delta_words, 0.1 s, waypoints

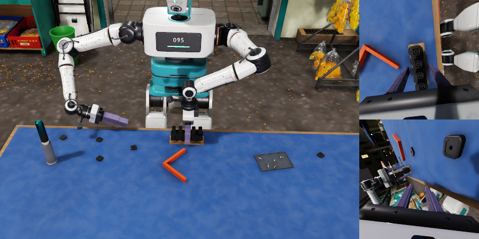R -253 1039 1231, 94 34 -3, -29 83 48, 40. L 46 1048 1156, 0 100 -1, 3 1 100, 68. Base. Camera 1082, 1 64 77, 100 -1 0

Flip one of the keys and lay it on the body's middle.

R left 11 up 9 near 8 tipleft 7 open 4 L up 18 tipaway 0 B500500500
